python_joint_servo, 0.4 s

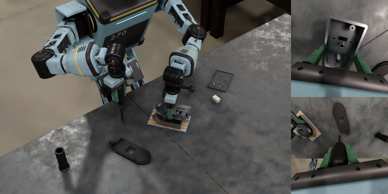R joints 126 52 -81 97 98 -105 34, 514 -300 1042, -1 0 -100, 22 -98 0, 35. L joints 100 -3 -77 63 69 -94 -80, 550 -53 838, 0 0 -100, 61 -79 0, 82. Torso joints 397. Base. Camera 1573 -868 2164, -61 40 -69, 58 81 -4
right.servo_j([2.203, 0.903, -1.416, 1.696, 1.709, -1.833, 0.596])
right.gripper.move(0.035)
left.servo_j([1.753, -0.045, -1.350, 1.091, 1.203, -1.636, -1.396])
left.gripper.move(0.082)
torso.move(0.397)
base.move(0.000, 0.000, 0.000)

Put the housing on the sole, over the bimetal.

right.servo_j([2.204, 0.904, -1.415, 1.696, 1.710, -1.834, 0.596])
right.gripper.move(0.000)
left.servo_j([1.744, -0.060, -1.357, 1.066, 1.195, -1.620, -1.423])
left.gripper.move(0.072)
